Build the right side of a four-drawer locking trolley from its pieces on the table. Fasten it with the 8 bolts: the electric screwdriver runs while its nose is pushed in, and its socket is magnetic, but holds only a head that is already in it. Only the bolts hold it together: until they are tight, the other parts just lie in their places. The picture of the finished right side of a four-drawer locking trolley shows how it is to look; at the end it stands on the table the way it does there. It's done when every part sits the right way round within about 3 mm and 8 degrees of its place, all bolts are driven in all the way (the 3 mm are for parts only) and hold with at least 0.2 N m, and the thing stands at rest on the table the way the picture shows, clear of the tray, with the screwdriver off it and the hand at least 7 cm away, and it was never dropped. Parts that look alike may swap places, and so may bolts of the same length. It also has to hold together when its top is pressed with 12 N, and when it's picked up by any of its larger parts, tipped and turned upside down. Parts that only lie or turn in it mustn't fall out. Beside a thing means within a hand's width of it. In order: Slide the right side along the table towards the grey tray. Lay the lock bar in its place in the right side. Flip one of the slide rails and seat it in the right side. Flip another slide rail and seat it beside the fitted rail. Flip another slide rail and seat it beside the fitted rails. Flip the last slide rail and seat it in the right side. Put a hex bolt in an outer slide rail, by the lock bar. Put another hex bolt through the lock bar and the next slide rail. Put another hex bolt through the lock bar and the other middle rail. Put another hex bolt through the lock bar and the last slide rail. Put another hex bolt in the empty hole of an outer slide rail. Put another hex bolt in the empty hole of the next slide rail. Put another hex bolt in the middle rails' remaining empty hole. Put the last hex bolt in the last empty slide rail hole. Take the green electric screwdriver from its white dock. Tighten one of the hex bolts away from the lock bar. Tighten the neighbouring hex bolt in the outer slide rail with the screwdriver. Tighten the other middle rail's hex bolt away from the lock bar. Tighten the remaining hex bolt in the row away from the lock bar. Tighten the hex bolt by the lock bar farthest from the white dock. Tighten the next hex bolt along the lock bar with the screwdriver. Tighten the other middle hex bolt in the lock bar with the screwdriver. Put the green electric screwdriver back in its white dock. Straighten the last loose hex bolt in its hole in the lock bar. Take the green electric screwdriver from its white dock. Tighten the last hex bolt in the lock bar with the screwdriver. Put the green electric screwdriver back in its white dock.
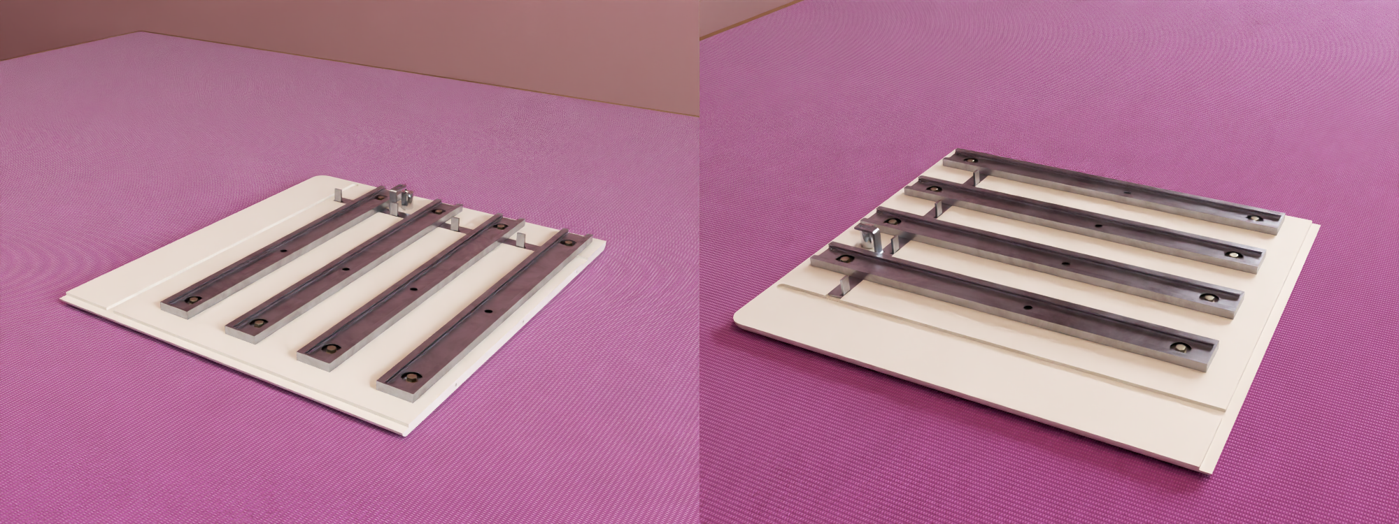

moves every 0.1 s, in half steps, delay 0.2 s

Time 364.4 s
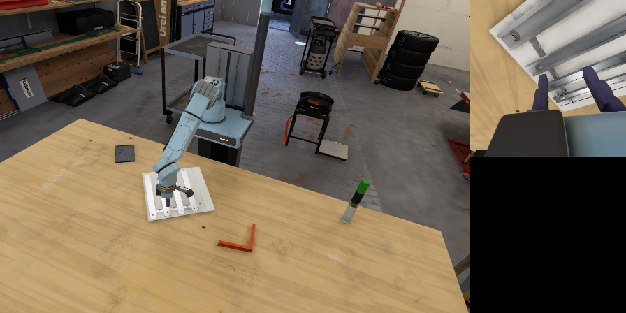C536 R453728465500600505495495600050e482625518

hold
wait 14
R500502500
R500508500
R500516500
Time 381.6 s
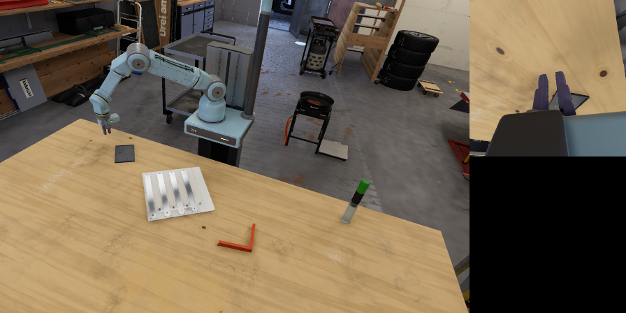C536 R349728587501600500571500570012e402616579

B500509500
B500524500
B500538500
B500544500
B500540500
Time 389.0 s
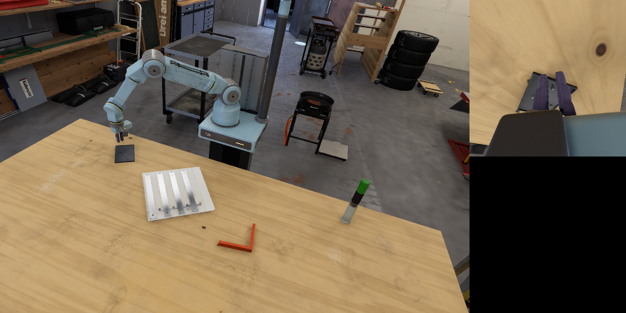C536 R369734578500600500559500580012e420620573

hold
hold
R500500500500498500500
hold
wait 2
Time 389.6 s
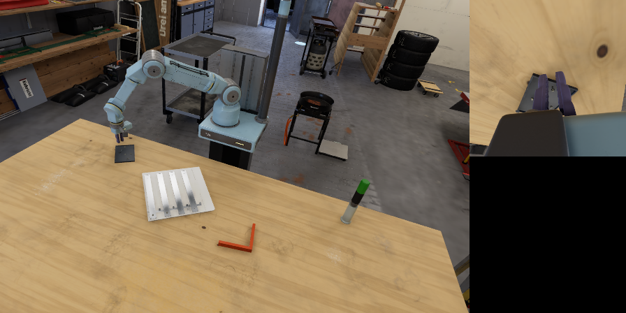C536 R369734578500600500559500581012e420620573

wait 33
R506500493503502503500
R517502484506504508500
R528502475509504513500
R533500472512506516500
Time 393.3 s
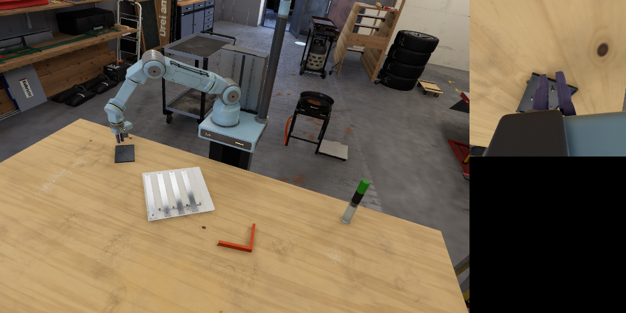C536 R370734577498600502560500580012e422619570

R533500472512506516500
R530504475511504513500
R521508485508504508500
R508512494
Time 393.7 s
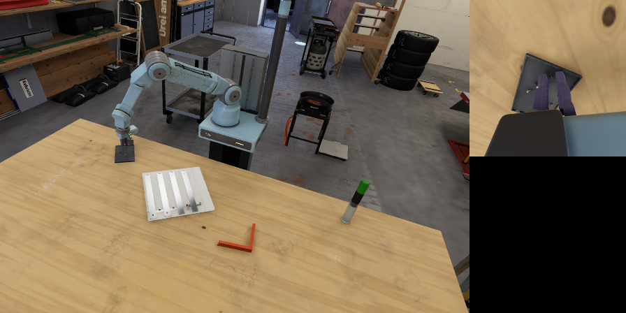C536 R377734571488599510563500578012e428616561

R501514498
R500512500
R500508500
hold
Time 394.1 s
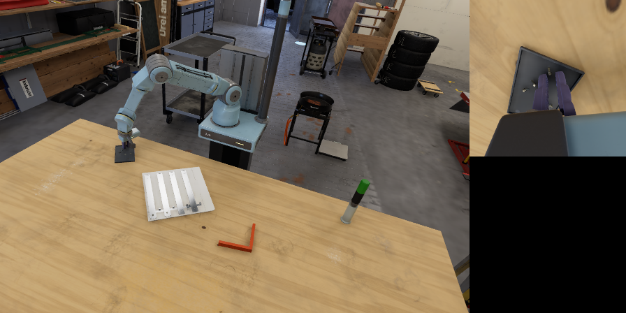C536 R378737570485598513564500577012e430618556

R500504500
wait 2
R500504500500500500494
R500504500500500500494
R500504500500500500488
hold
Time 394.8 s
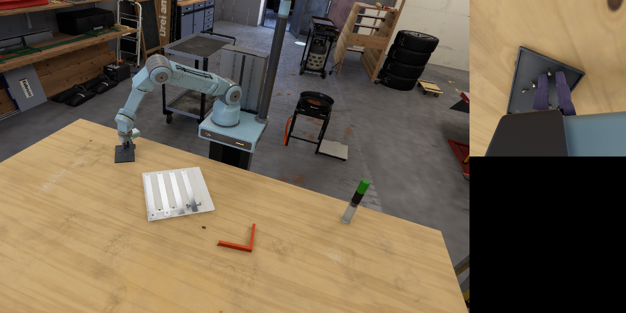C536 R378737570485598513564500577007e430618556

hold
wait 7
R500502500
R498488499
R499470498500498500500
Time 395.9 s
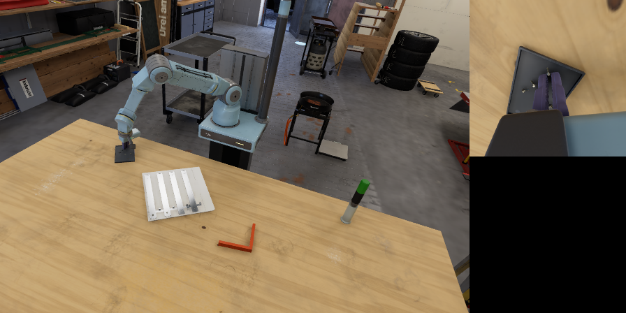C536 R378737570485598513564500577006e430618556

R506452493498492499500
R514446485497484495500
R525456470494466490500
R538476452492450485500
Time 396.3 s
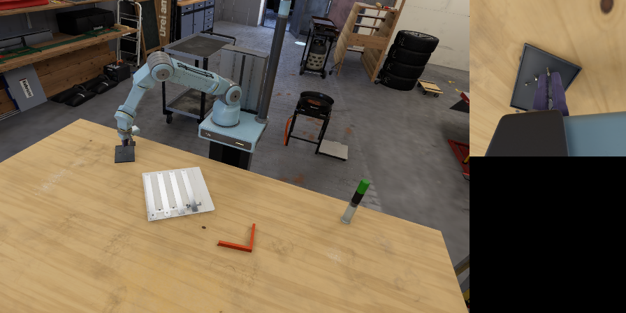C536 R379730569485598511561500579006e433610557

R546490446492440483500
R552496446495438482500
R554498447497438482500
R552498448499438481500
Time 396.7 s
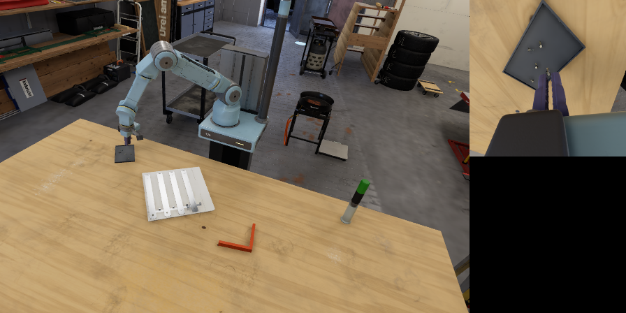C536 R388725559494600502526500597006e434604562

R552500448502438480500
R550500447503438480500
R551500450505438483500
R551502452507438483500
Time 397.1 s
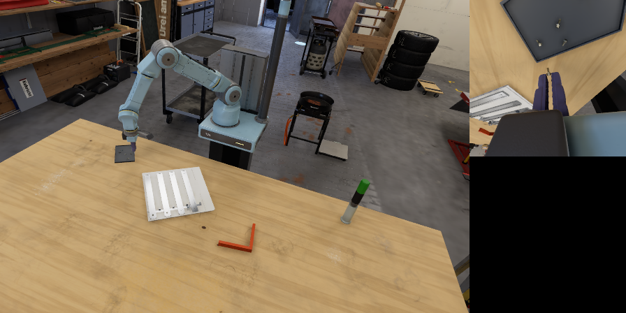C536 R399724547508600502478499598006e436604560

R551500452509438484500
R549498451511440484500
R549498451514440487500
R547498449516438488500
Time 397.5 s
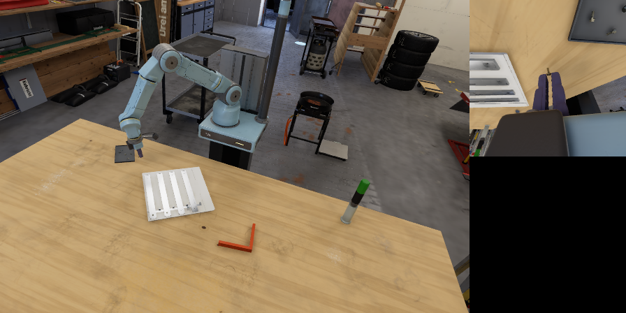C536 R411724536517598514436500576006e440606551

R547498449517438490500
R544498452517440492500
R545496450518438495500
R543496450519438497500
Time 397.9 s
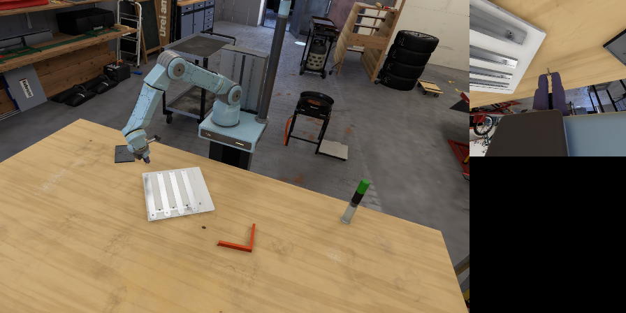C536 R421724525514593533408500538006e450609539

R544498448519436499500
R541498449518438501500
R543498450520438503500
R542498447519438505500
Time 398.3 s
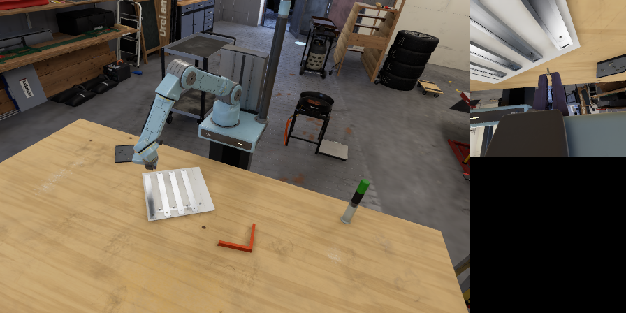C536 R430723514496587548400500491006e463613527

R540498445517438507500
R536498446516438509500
R536498446513438512500
R539498442513438514500
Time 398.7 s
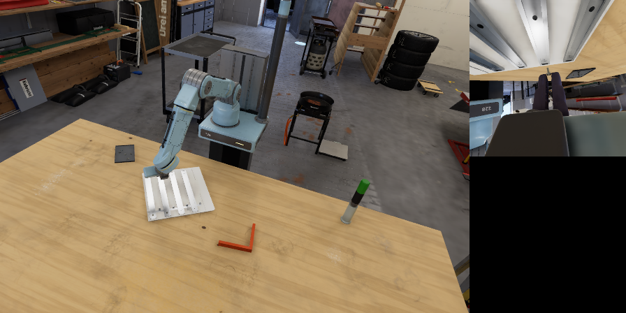C536 R439723504471580552412500452006e476615520

R539498440512438516500
R539498440510438515500
R543496441508436517500
R544494440505436518500
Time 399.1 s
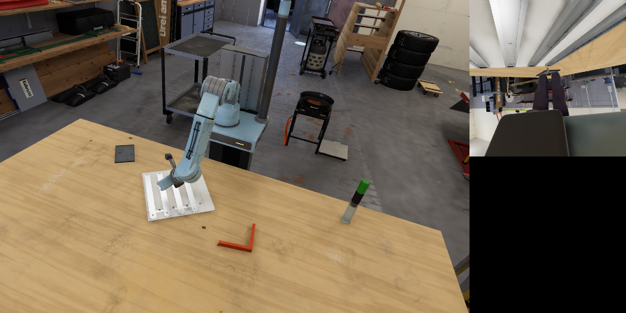C536 R448722489438570536449500414006e499619513

R544494438503436519500
R544496438501438519500
R543500443499444518500e577518501
R540506447498448516500
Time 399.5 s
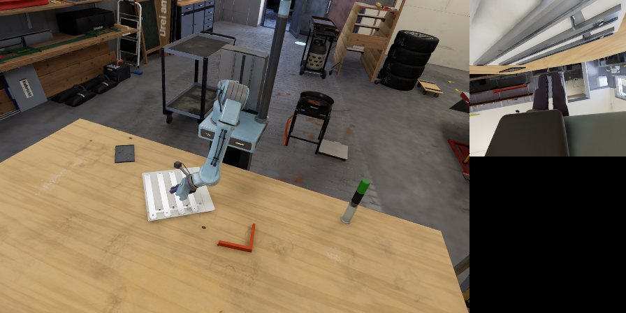C536 R457721476419559504495500400006e518621512

R530518460497462512500
R518532480498478506500
R507538490497488503500
R503534497
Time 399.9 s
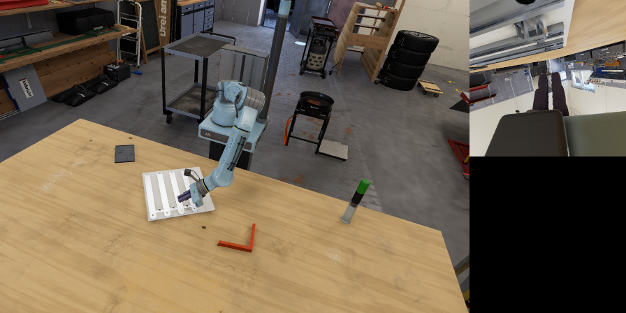C536 R465723466417550476528500404006e530627512

R502522501500498500500
hold
hold
hold
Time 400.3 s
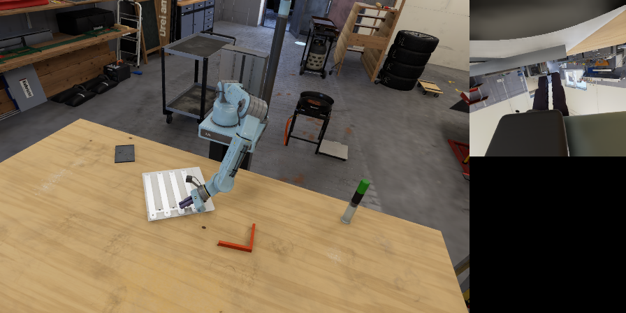C536 R466729465418549472532500405006e531632511

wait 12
R500508500
R500516500
R500516500
R501508498
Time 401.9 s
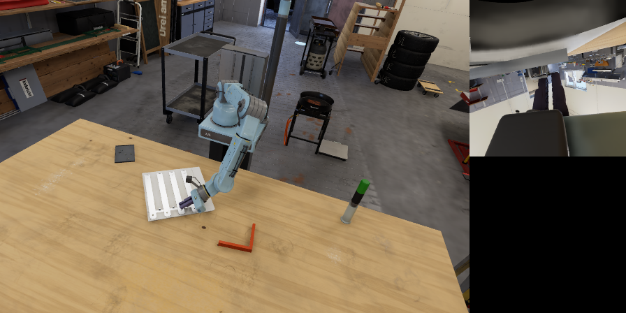C536 R466730465418549472532500405006e531633510

R501506498
R500506500
hold
R500502500
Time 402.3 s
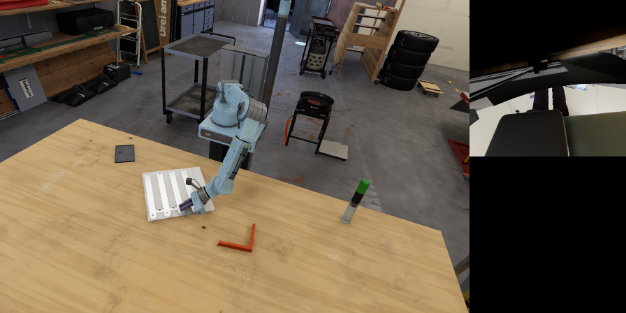C536 R466733465418549472532500405006e531635510

hold
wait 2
R500504500
R502508501
R499508502
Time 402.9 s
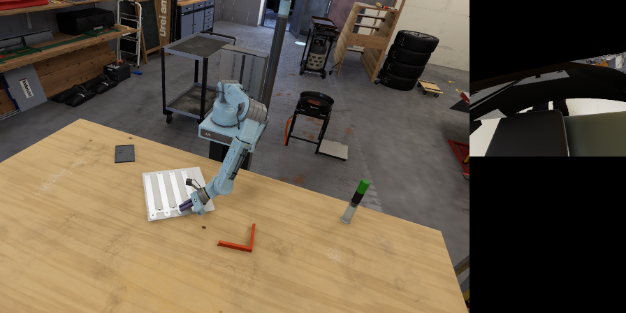C536 R466733465418549472532500405006e531635510

R498506499
hold
R499504498
R501504498
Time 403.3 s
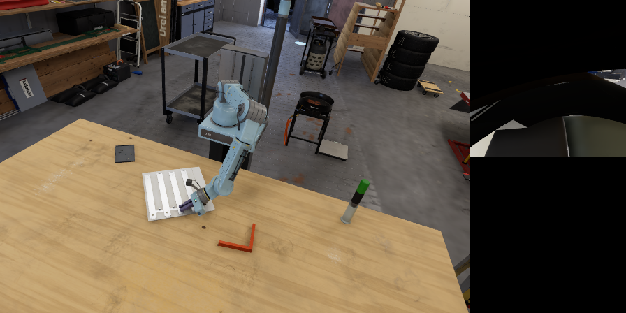C536 R466734465417549472532500405006e531636510

R502502499
hold
R504502501
R503502503
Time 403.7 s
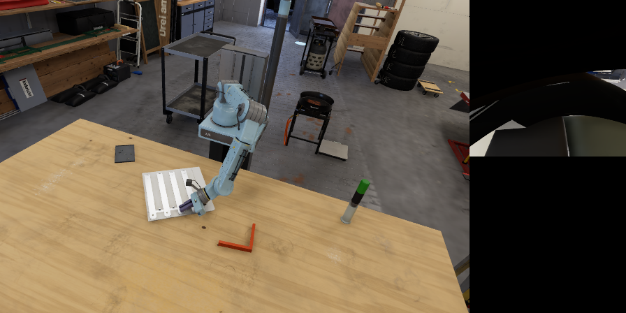C536 R466734465417549472532500405006e531636510

R501504504
R499502504
R497502503
hold
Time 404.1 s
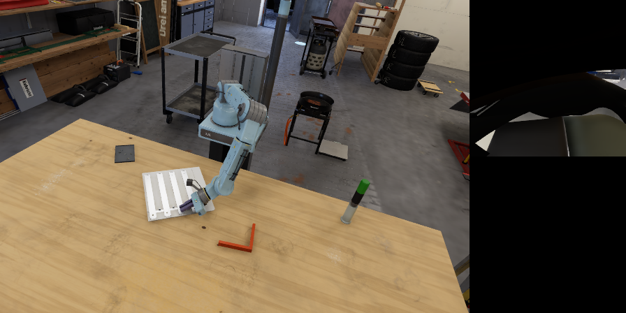C536 R466734465418549472532500405006e531636510

R496504501
hold
R496502499
R496502499
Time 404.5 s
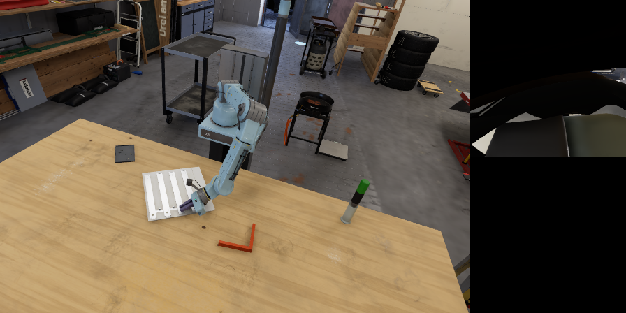C536 R466734466418549472532500405006e531636510

R499502498
hold
R501502498
hold
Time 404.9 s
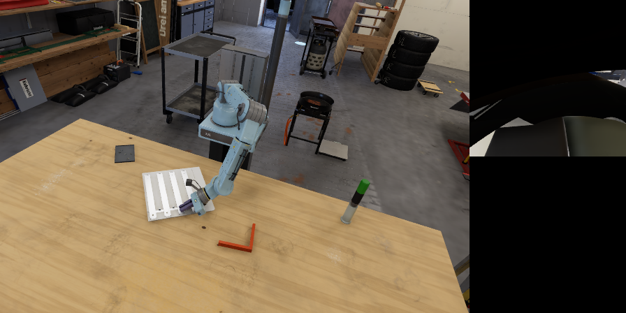C536 R466734465418549472532500405006e531636510

R500504500
hold
hold
hold
hold
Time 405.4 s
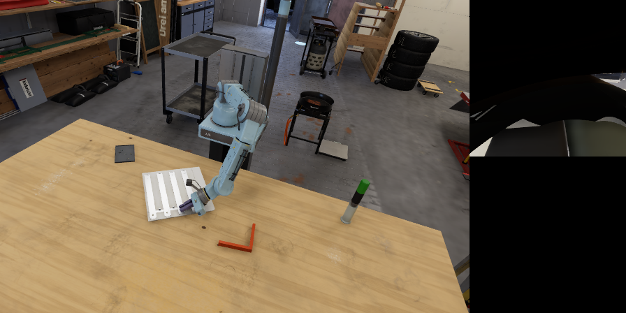C536 R466734465418549472532500405006e531636510

hold
R500502500
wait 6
Re530514504
hold
R499502502
hold
R498500501500500500515
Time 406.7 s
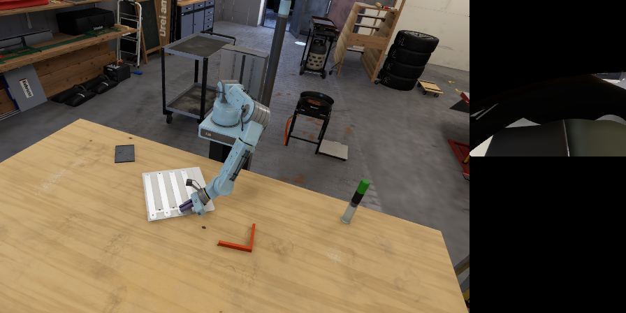C536 R466734465417549472532500405006e535637510

R498500501500500500503
hold
R500500500
hold
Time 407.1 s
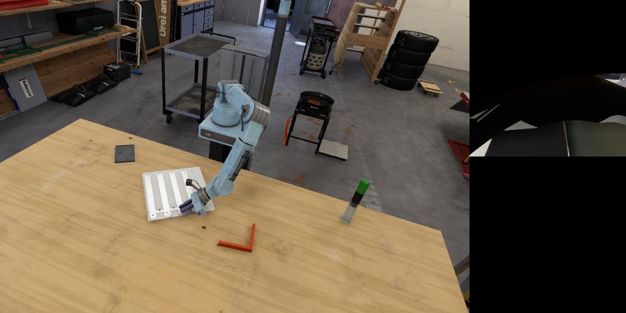C536 R466734466418549472532499405016e535637510

hold
hold
hold
hold
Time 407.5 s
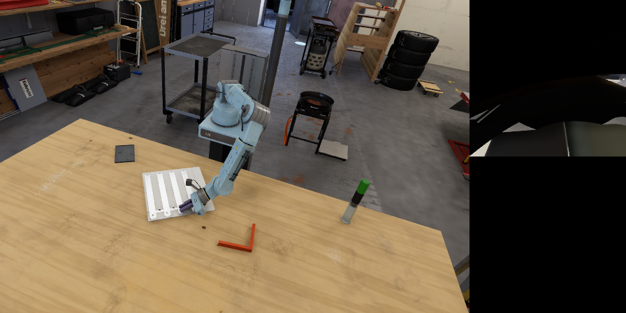C536 R466734466418549472532500405008e535637510

hold
R500498500500500500504
R499494502
R499490502
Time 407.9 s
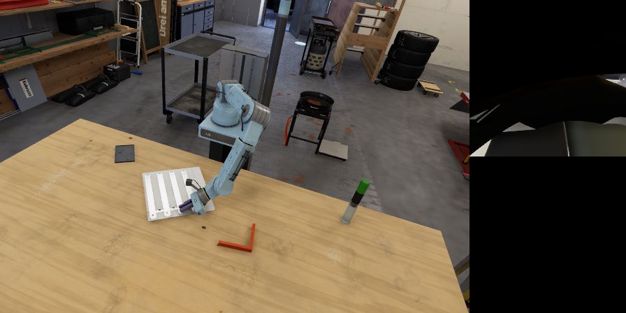C536 R466734466418549472532500405008e535637510

R499486502
R503488503501500496500
R508494502505500489500
R513500504509502475500
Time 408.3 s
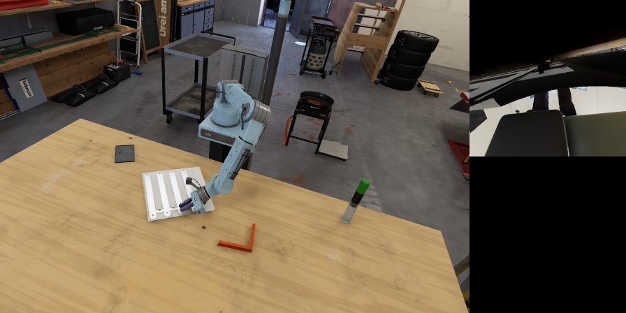C536 R466731466418550472532499405012e535634511

R519500505513502462500
R525500507517500455500
R531498509518500449500
R533496509517500445500
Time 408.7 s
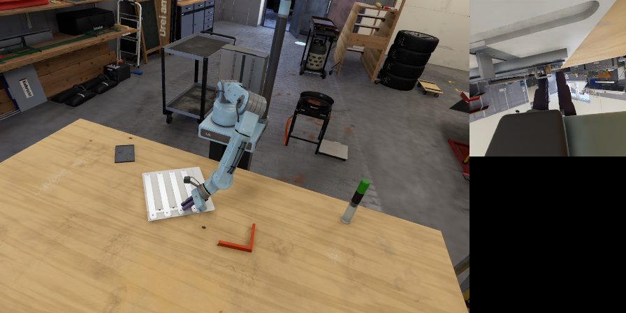C536 R469731467430568477531500405012e523622512

R531496507517500445500
R531494507517500447500
R531494507516500449500
R529492506515500454500
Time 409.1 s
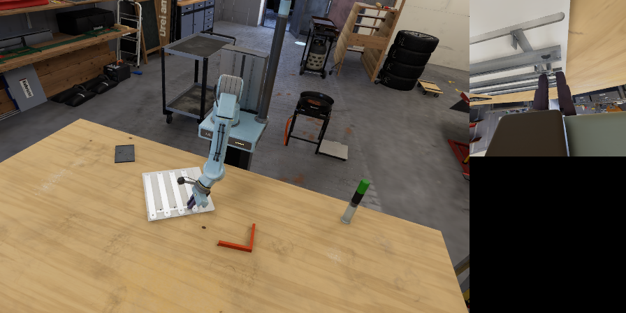C536 R476731469462592488532500405012e494612516

R522496504512500466500
R514498502506500479500
hold
hold
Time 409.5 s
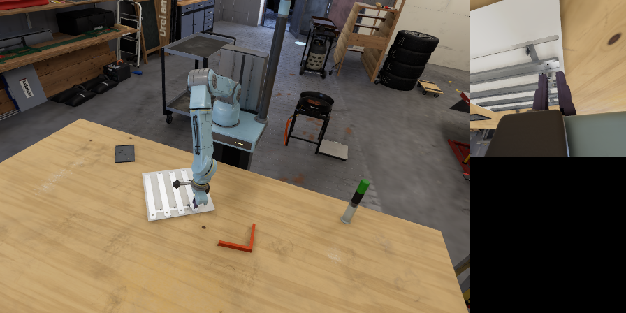C536 R482729470488599496532500405012e478613520

R502500501
hold
hold
hold
hold
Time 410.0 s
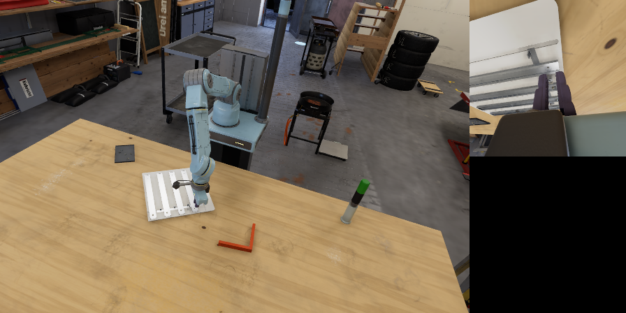C536 R482729470492600497532500405012e475614521

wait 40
R498492501500502500500
R492478506500506500500
R472478517500518500500
R443490534501538498500
R420502548501550498500
R412504556501556498500
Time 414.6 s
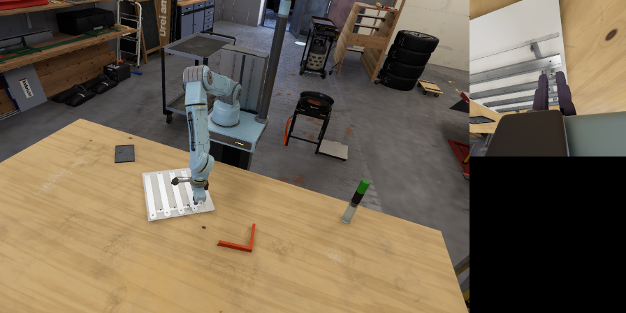C536 R478725473492600498522500402012e472610524

R411504558501560498500
R410502556501560498500
R410500554501558498500
R412500554500558500500
